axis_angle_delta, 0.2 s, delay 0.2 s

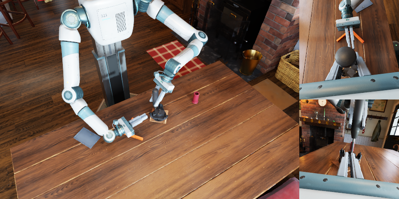R 558 -37 92, -9 100 1, 100 9 0, 8. L 564 29 201, 4 -49 -87, -100 -9 0, 37. Base. Camera 1318 -408 1220, -58 31 -75, 49 87 -2

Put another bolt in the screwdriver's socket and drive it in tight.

right position: 0.0 0.0 0.0; gripper: 0.9
left position: 0.0 0.1 -1.6; rotation: -0.57 -0.78 -0.24 0.1; gripper: 0.0
base: 0.0 0.0 0.0
